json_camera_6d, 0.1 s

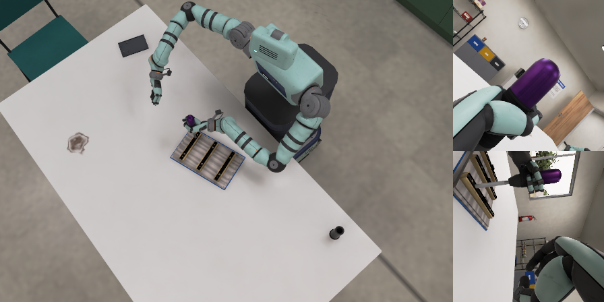R -351 -228 1974, -44 73 52, 34 67 -66, 3, tips 14 28 91, 15 50 91, 5 37 62. L -198 -148 1898, -82 -56 12, 56 -76 33, 0, tips 30 -52 87, 16 -29 66, 5 -26 63. Base. Camera 1909, -5 -34 -94
{"right": {"position": [-0.351, -0.228, 1.974], "rotation": [0.832, 0.108, 0.545, 0.341, 0.674, -0.655], "gripper": 0.003, "thumb": [0.014, 0.028, 0.091], "index": [0.015, 0.050, 0.091], "middle": [0.005, 0.037, 0.062]}, "left": {"position": [-0.198, -0.148, 1.898], "rotation": [0.098, -0.339, -0.936, 0.562, -0.757, 0.333], "gripper": 0.000, "thumb": [0.030, -0.052, 0.087], "index": [0.016, -0.029, 0.066], "middle": [0.005, -0.026, 0.063]}, "base": [0.000, 0.000, 0.000]}

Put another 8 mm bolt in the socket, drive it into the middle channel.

{"right": {"position": [-0.351, -0.227, 1.975], "rotation": [0.832, 0.108, 0.544, 0.341, 0.674, -0.655], "gripper": 0.003, "thumb": [0.014, 0.028, 0.091], "index": [0.015, 0.050, 0.091], "middle": [0.005, 0.037, 0.062]}, "left": {"position": [-0.198, -0.149, 1.898], "rotation": [0.093, -0.342, -0.935, 0.563, -0.757, 0.333], "gripper": 0.000, "thumb": [0.028, -0.063, 0.080], "index": [0.016, -0.037, 0.042], "middle": [0.004, -0.039, 0.045]}, "base": [0.000, 0.000, 0.000]}
